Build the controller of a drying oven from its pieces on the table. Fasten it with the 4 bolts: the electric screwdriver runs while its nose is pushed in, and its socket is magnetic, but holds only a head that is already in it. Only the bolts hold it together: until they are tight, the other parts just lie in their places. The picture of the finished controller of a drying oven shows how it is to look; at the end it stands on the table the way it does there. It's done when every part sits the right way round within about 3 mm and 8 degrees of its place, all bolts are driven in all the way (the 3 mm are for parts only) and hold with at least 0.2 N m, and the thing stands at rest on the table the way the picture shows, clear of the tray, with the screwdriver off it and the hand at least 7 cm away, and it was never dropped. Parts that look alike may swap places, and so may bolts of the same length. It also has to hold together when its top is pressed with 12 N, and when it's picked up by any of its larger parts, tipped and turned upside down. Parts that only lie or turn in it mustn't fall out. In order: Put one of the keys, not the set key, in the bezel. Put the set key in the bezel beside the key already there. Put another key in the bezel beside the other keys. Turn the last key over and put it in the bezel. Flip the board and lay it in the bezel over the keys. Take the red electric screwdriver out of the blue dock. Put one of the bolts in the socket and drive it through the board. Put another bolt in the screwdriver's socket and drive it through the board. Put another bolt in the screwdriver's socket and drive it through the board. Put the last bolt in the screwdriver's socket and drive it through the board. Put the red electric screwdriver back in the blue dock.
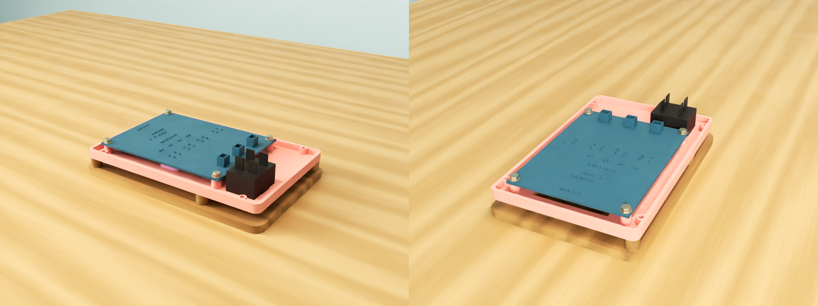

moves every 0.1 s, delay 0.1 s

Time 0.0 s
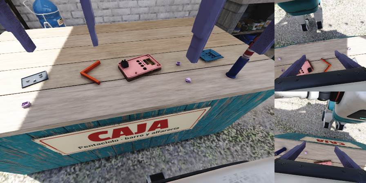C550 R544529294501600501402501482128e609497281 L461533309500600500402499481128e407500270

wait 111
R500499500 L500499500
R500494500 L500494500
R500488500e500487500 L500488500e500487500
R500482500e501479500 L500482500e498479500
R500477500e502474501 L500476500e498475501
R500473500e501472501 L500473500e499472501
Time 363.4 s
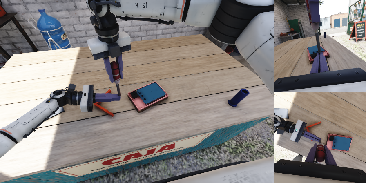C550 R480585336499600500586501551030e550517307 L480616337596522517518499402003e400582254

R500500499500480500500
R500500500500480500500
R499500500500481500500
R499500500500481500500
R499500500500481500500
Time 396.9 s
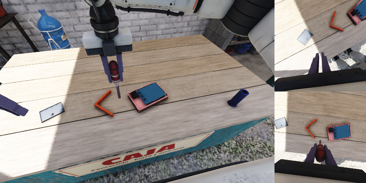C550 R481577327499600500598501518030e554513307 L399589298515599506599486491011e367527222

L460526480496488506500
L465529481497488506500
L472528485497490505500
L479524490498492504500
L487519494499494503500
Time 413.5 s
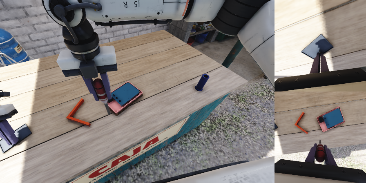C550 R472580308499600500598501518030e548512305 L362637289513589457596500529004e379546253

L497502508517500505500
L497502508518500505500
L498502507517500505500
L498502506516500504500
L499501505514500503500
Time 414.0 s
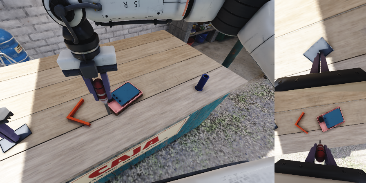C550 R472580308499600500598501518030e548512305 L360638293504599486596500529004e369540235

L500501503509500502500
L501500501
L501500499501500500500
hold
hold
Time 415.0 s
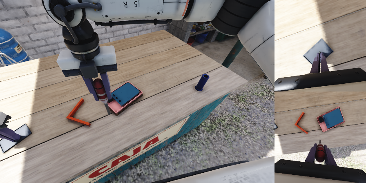C550 R472580308499600500598500518030e548512305 L360638294501600500596499529004e367539226

hold
hold
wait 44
L500498500
L500495500
L502490501500502499500
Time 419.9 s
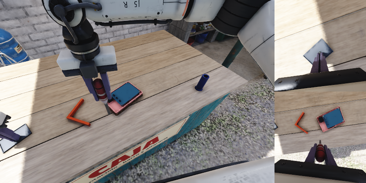C550 R472580308499600500598500518030e548512305 L360637294501600500596499529003e367539226

L505486501501504497500
L512481501501507494500e499493494
L519477503502510491500
L528476504504514489500
L536478504505517487500
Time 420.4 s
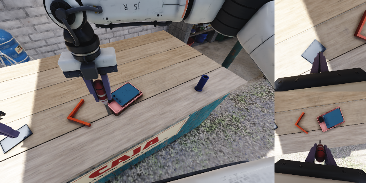C550 R472581308500600500598500518030e547512306 L367629295511599502598489516003e366538223

L542480506507519485500
L547483507508520484500
L551488506509520484500
L552491506511520484500
L552493507513519485500
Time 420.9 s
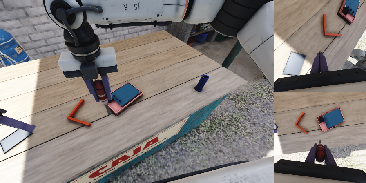C550 R472581308499600500598500518030e548512306 L392619298540591507590463476003e366538220

L551495508514518485500
L552495509515517485500e501504507
L552496510516517485500
L551498509517516486500
L550501508518515486500
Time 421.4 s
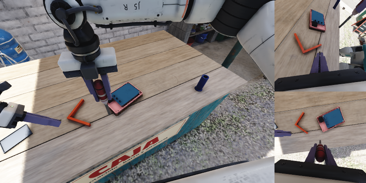C550 R472581308499600500598500518030e547512306 L421617303567574512563453438003e367541224

L551501508520514486500
L553501507520513486500e505518513
L554501507521511486500
L553500508522510487500
L550500508521509488500
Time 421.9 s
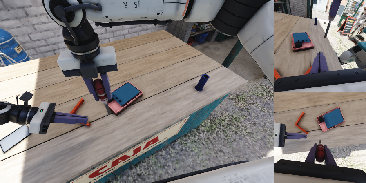C550 R472580308499600500598501518030e548512305 L450616307586548516533470411003e369550231

L546501507520507488500
L537501506517505490500
L527502505514503492500e512522509
L519502503511502495500
L513502502507501497500
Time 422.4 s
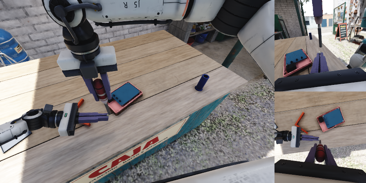C550 R472580308499600500598500518030e548512305 L470616310595525517519495402003e376565237

L507500501503501498500
hold
hold
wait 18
R500500501
R500504502
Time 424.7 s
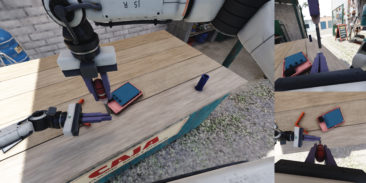C550 R472580308499600500598501518030e548512305 L473616310596522518518499402003e378568238

R500507503
R501508502
R501508501
R500506501
R500503501500498500500
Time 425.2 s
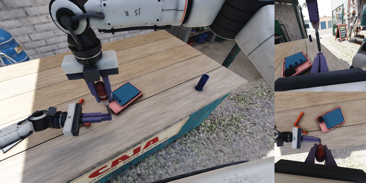C550 R472584309499600500598500518030e548514306 L473616310596522518518499402003e378568238

R501501500500494500500
R501500500500489500500
R500500500500484500500
R499499500500482500500
R499499499500481500500
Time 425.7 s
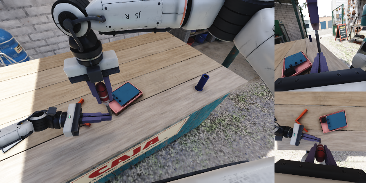C550 R473585309500600500593500537030e548515306 L473617310596522517518499402003e378568238

R500500499500481500500
R500500500500480501500
R501500500499480501500
R500500499499481500500
R500500499500481500500
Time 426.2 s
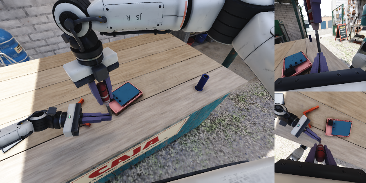C550 R473585309499600500573501568030e548517307 L473617310596522517518499402003e378568238

R500500499500481500500
R501500499499481500500
R500500500499481500500
R500500500500480500500
R500500499500480500500
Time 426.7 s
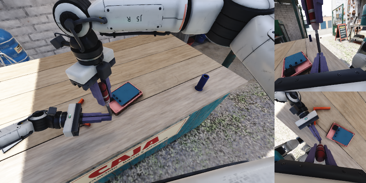C550 R473585309500600500543500590030e548518307 L473617310596522517518499402003e378568238

R500500499500482500500 L500499500
R500500500499485500500
R500499500499489500500
R500499500
hold
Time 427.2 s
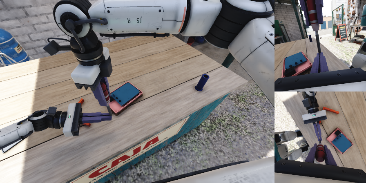C550 R473585309500600500517500599030e548520308 L473616310596522517518499402003e378568238

hold
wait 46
L500501500500500500515
R499499500 L500501500500500500513
hold
L500500500
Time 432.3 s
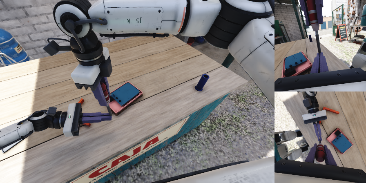C550 R473586309500600499517501599030e548520308 L473616310596522517518499402003e378568238

hold
R500499500
hold
R500500500500499500500
hold
hold
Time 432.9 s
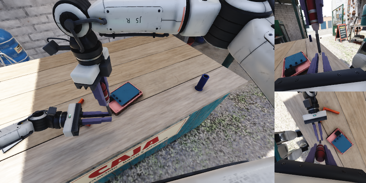C550 R473585309500600499516501599030e548520308 L473616310596522517518499402016e378568238

hold
L498500500
L495499500
R501497499500501500500 L492496499500500501500
R501495500500502500500 L490493500500500502500
R502494503500505500500 L487488503500499503500
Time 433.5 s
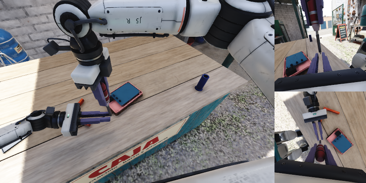C550 R473585309500600499517501599030e548520308 L471616310596522517518499402016e378567237

R502496507500509500500 L486484508499499503484
R504498512500514500500 L488481515498499505500
R505500516500518500500 L492482522498499506500
R505503518500523500500 L498484530498498507500
R505507520501526500500 L505489536498498508500
